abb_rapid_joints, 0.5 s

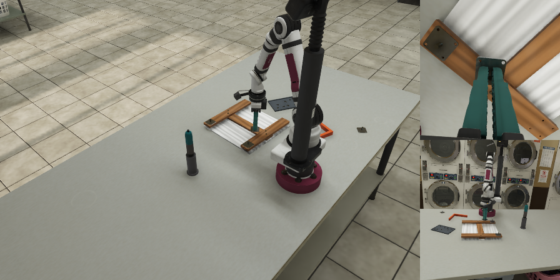R joints 18 23 133 -4 29 117, 273 -85 71, 0 2 -100, 56 -83 -2, 5. Camera -442 906 975, 55 -55 -62, -73 -68 -5
MoveAbsJ [18.3,22.6,132.7,-4.3,29.1,117.4], vmax, fine, tool0;
g_MoveTo 4.8;

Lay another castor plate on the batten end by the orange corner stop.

MoveAbsJ [39.6,27.3,126.6,-7.9,30.5,125.2], vmax, fine, tool0;
g_MoveTo 0.3;
